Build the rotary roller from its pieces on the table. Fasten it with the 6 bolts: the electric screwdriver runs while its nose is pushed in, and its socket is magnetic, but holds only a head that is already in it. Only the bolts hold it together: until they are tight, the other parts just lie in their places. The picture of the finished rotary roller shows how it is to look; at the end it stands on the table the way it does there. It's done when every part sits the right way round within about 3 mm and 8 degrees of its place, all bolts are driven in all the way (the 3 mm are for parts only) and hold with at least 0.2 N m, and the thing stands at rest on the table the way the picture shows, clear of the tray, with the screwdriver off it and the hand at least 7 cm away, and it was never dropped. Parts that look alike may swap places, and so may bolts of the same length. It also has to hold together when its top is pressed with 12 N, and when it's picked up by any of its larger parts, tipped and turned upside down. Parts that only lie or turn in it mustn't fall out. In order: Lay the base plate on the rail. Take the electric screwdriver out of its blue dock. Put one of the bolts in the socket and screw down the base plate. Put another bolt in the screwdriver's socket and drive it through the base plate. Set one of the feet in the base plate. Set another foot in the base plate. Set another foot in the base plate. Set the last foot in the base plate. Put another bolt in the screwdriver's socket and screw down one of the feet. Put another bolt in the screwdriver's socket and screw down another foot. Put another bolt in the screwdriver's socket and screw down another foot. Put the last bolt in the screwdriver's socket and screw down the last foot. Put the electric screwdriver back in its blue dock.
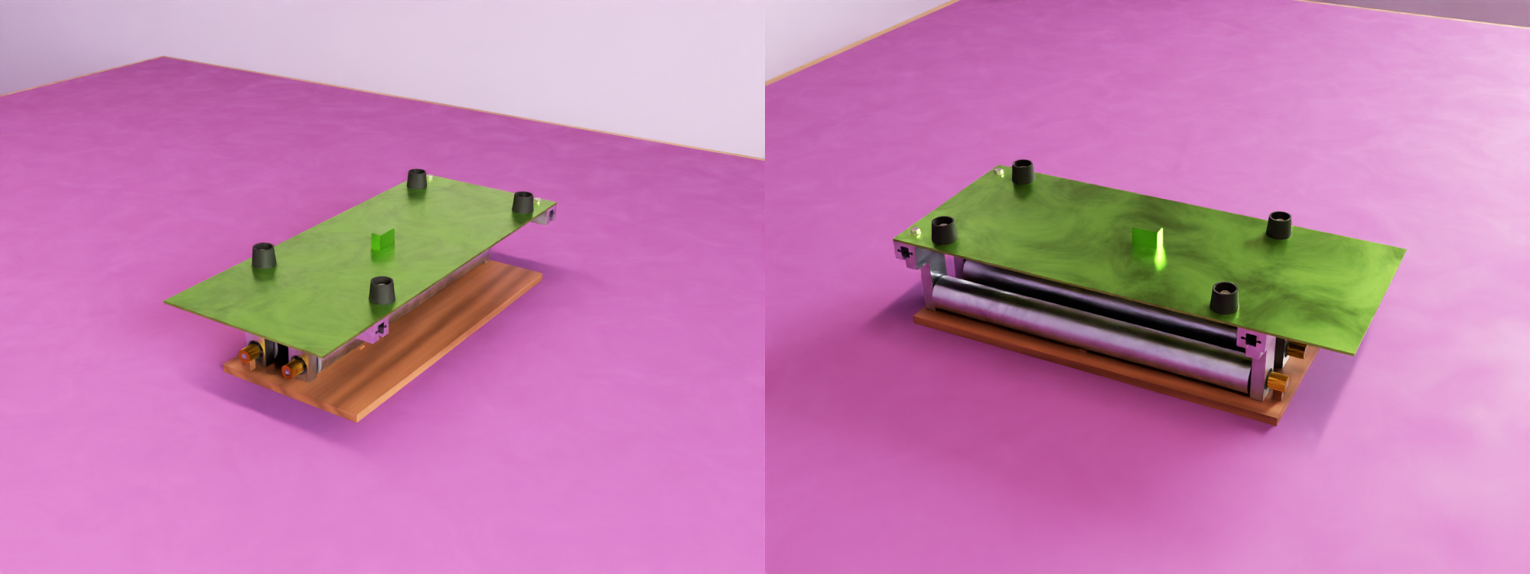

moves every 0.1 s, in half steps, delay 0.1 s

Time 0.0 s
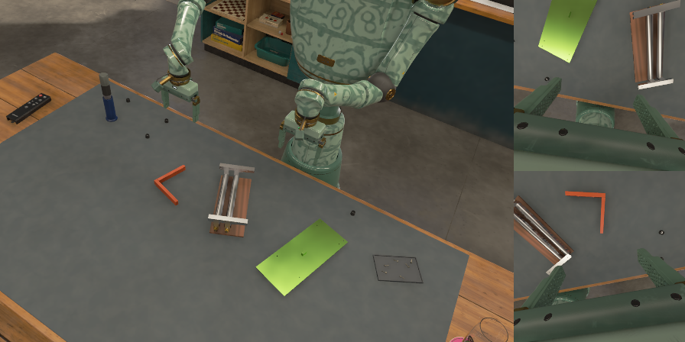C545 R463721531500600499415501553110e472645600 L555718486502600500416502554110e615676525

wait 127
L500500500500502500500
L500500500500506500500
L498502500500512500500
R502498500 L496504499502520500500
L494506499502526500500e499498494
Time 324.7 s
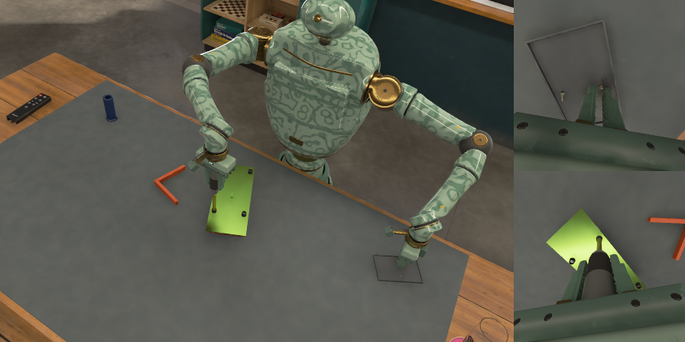C545 R496741472501600500416501554033e473684542 L648791442500600498549502587011e688698490

L500500502
hold
hold
hold
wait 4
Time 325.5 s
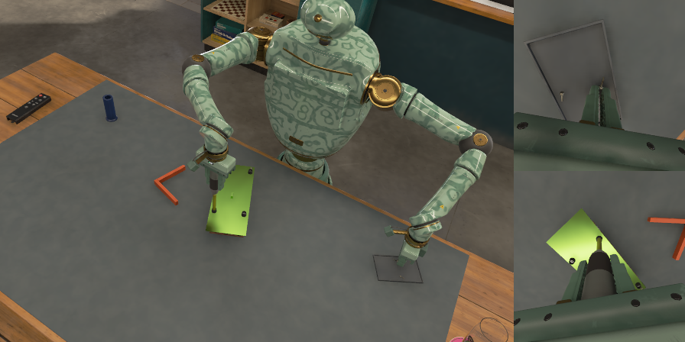C545 R496741472501600500416501554033e473684542 L648791442500600498549502587005e688697490

L501498496
L500492488
L501490482
L500498486
L499506494
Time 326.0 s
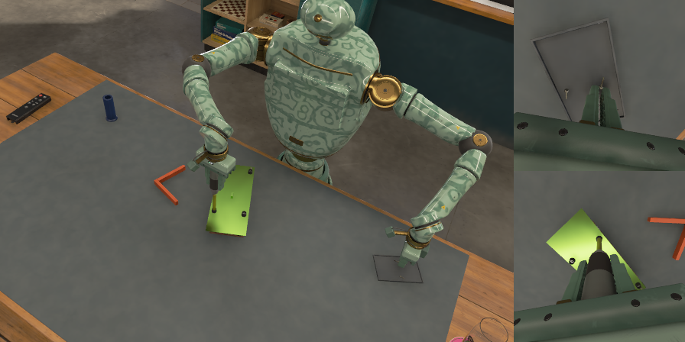C545 R496741472501600500416501554033e473684542 L648790440500600498549502587005e688698490

L500506498
hold
hold
hold
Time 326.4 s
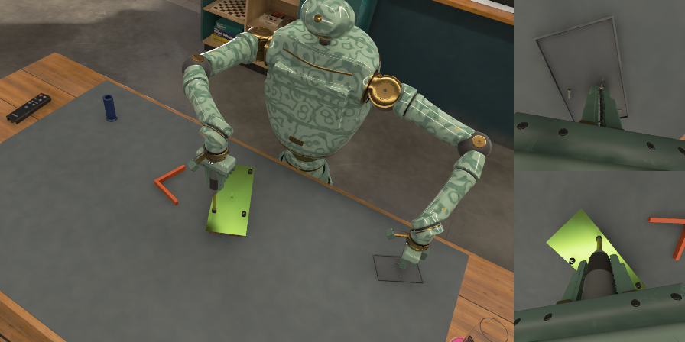C545 R496741472501600500416501554033e473684542 L648791439500600498549502587005e687699489

hold
L500500500500500500515
L500500500500500500511
hold
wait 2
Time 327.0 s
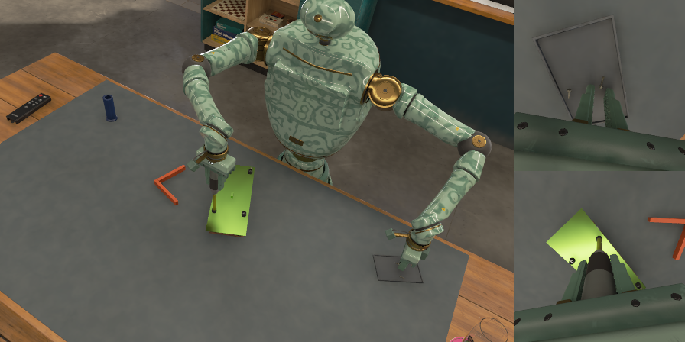C545 R496741472501600500416501554033e473684542 L648791439500600498549502587016e687699489

hold
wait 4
L493492503500500500493
L485478508
L476472512
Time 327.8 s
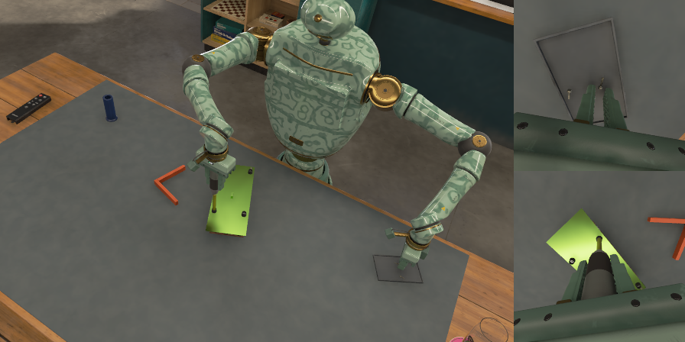C545 R496741472501600500416501554033e473684542 L647790440500600498549502587008e688698489

L465484515500502500500
L468494513
L481500507
L493500503
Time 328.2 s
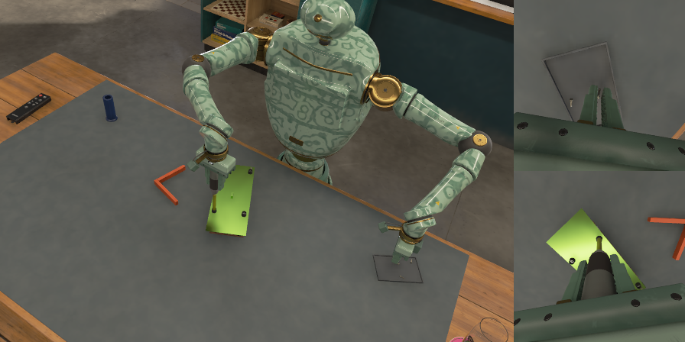C545 R496741472501600500416501554033e473684542 L641787442500600497550502587008e688698489

hold
hold
hold
hold
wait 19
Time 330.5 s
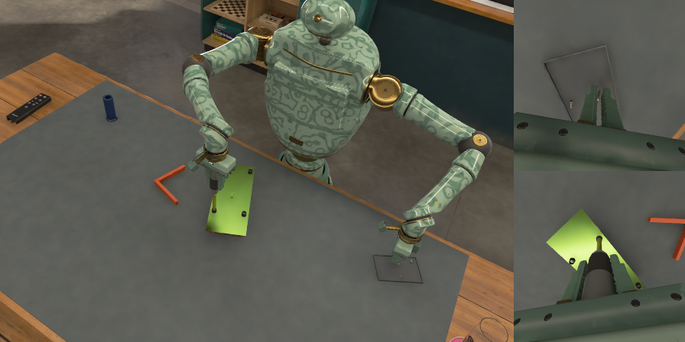C545 R496741472501600500416501554033e473684542 L641787443500600498550502587008e687698489

hold
hold
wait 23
L502500498
L504502499
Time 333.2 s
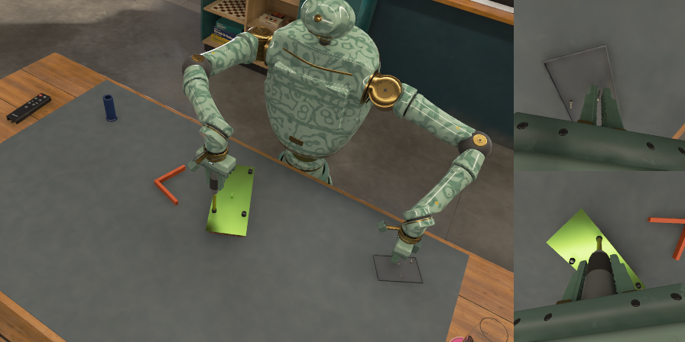C545 R496741472501600500416501554033e473684542 L641787443500600498550502587008e687698489

L506504499
L509506497
L507508497
L504510499
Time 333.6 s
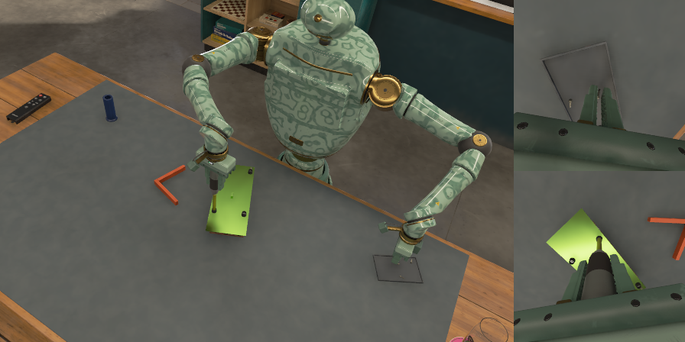C545 R496741472501600500416501554033e473684542 L642787442500600498550502587008e688698489

L500510500
L498510500
L498508500
L500508502
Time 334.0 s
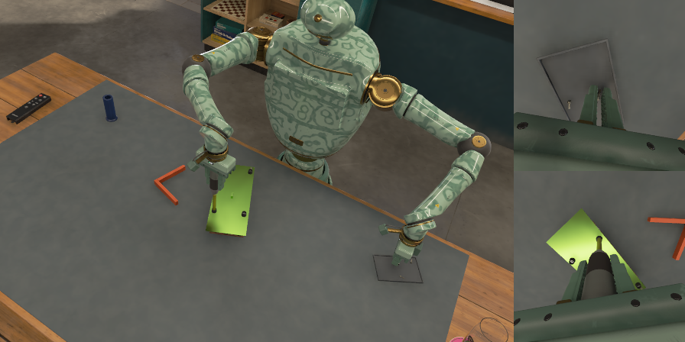C545 R496741472501600500416501554033e473684542 L643790442500600498550502587008e687699489

L502508502
L500508500
hold
L500500500
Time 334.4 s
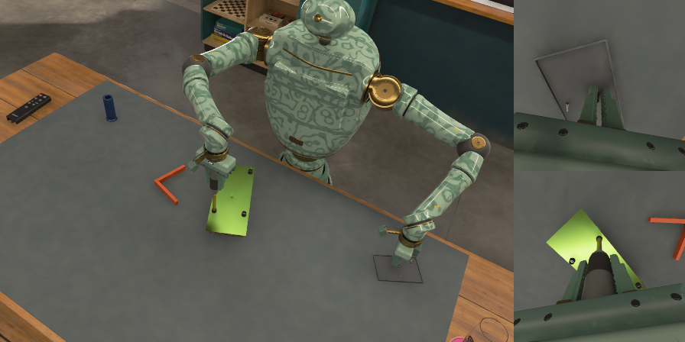C545 R496741472501600500416501554033e473684542 L643791442500600498550502587008e687699489

hold
hold
hold
hold
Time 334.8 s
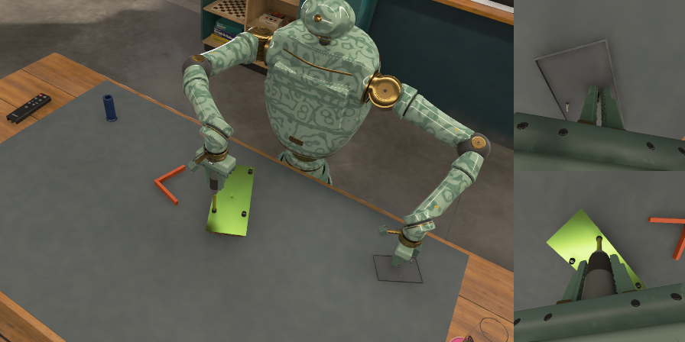C545 R496741472501600500416501554033e473684542 L643791442500600498550502587008e687699489

hold
hold
hold
hold
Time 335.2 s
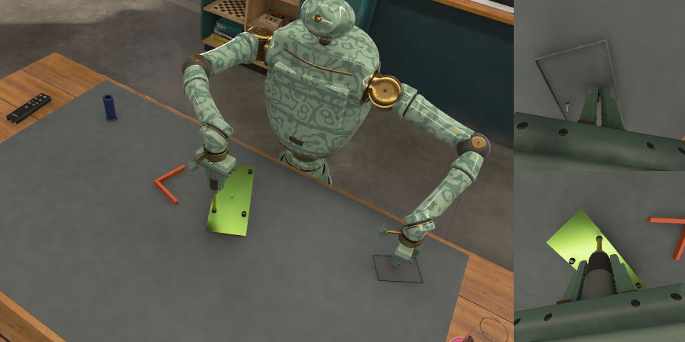C545 R496741472501600500416501554033e473684542 L643791442500600498550502587008e687699489

hold
hold
L498500500500500500492
hold
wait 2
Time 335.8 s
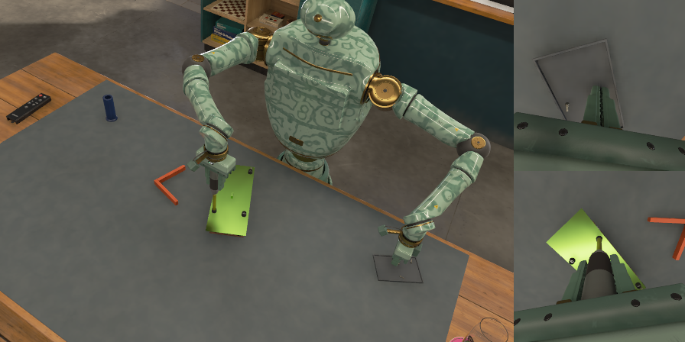C545 R496741472501600500416501554033e473684542 L643791442500600498550502587002e687699489

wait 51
R500506500
R500502500
R502498502
R502496502
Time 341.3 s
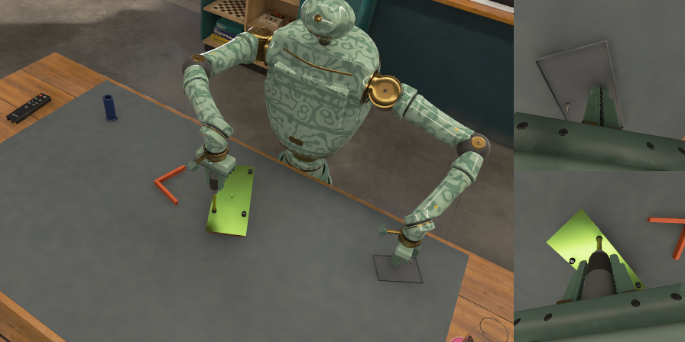C545 R496741472501600501416501554033e473684542 L643791442500600498550502587002e687699489

R500494502 L500492500
R499492504 L498480500
R499486504 L487472504502492500500
R501480504 L470470511503478505500
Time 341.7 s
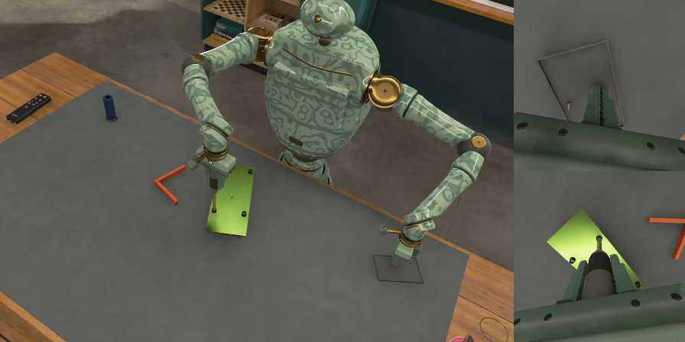C545 R496740472501600501416501554033e473684542 L642789442500600498550502587002e687699489

R500474502 L445472517509456509500
R500474502 L422474522516434513500
R507466505499500496500 L405472523520420513500
R520458513493502491500 L397470526524416512500
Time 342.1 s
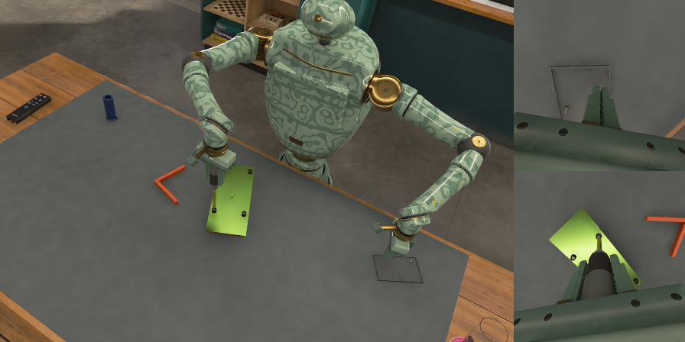C545 R496736472502600501416501554033e473681542 L632783444494600503522499597002e686699488

R531456521490502486500 L399466526527416510500
R536466526488502484500 L400466526531416509500
R537474524489504482500 L402468529534416505500
R537474522489504482500 L401470535536416504500
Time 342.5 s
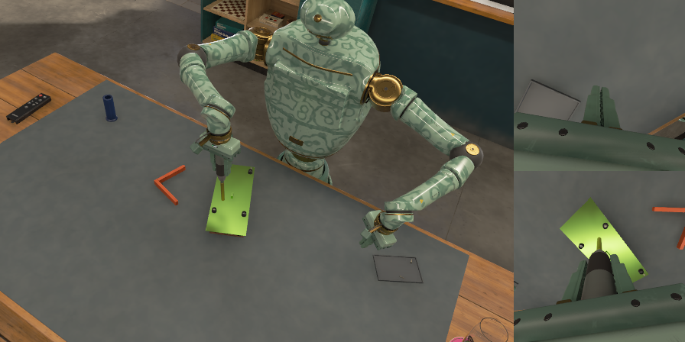C545 R501728476510599495417511554033e468678547 L611777448482597514464480591002e680704483

R537474522489502482500 L403472539538418502500
R539476524487502480500 L404474541540420500500
R538480526489502480500 L406474540545422499500e463510476
R538482526489502482500 L407476538547424497500
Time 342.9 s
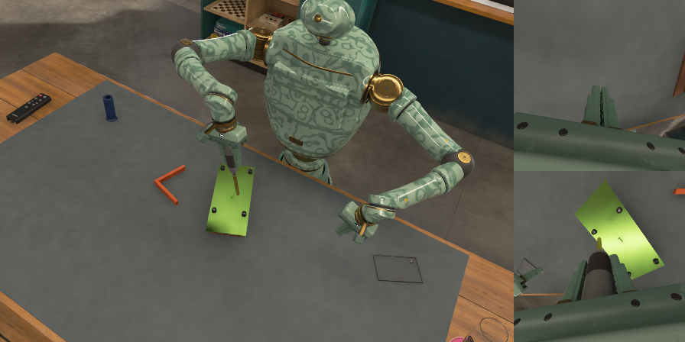C545 R509723480522596485420527554033e463679553 L592772455469592525421460547002e673708478

R540478527489502482500 L407474538550424494500
R543478525489504480500 L406476540552426490500
R539480521489504480500 L406472541554430491500
R536488518489502482500 L406468541557430489500
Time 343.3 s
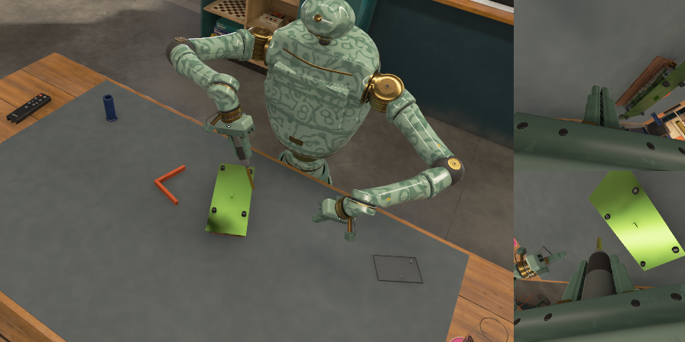C545 R517718485535591477426541553033e458681559 L573767464456583535410458486002e665710473

R532494515490502484500 L410468540557436487500
R529500511492502487500 L419472539553444486500
R528508504495500491500 L434478534544454489500
R526514500497500495500 L449484524534466491500
